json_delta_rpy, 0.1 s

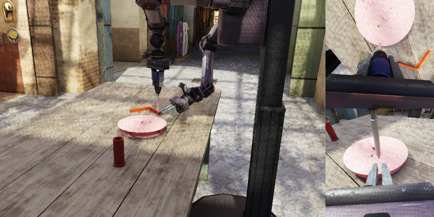R 387 -6 828, 68 66 -32, 69 -72 0, 9. L 413 19 979, 0 0 -100, 86 -50 0, 37. Base. Camera 35 1320 1273, 25 -92 -30, -96 -26 1

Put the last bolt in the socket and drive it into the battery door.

{"right": {"position": {"x": 12.7, "y": 9.7, "z": -0.2}, "rotation": {"roll": -2.9, "pitch": 2.7, "yaw": 2.5}}, "left": {"position": {"x": 14.1, "y": 14.9, "z": -2.3}, "rotation": {"roll": 0.0, "pitch": 0.0, "yaw": -0.7}, "grip": 0.00}}
